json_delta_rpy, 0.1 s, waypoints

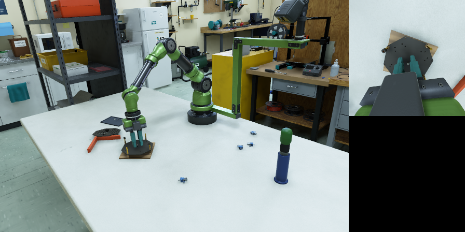R 467 54 48, 2 9 -100, 97 -26 0, 20. Camera 946 965 590, -56 -73 -38, -77 63 -6

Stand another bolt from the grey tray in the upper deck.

{"arm": {"position": {"x": -0.1, "y": 0.3, "z": 0.0}, "rotation": {"roll": -0.7, "pitch": 0.3, "yaw": 0.0}, "grip": 0.15}}
